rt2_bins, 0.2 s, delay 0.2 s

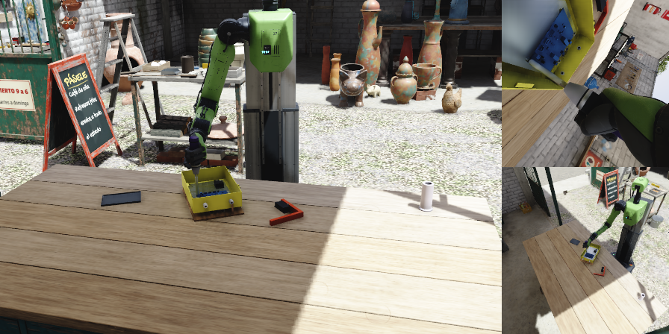R 585 -333 950, 73 -66 -16, 64 75 -18, 0, tips 36 65 102, 19 35 72, 5 34 71, -9 30 67. Base. Camera 2279 -59 1590, -93 -2 -37, -1 100 -3

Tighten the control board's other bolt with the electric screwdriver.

0 128 127 127 128 128 128 255 128 128 128 129 128 127 128 128 128 128 128 128 128 128 128
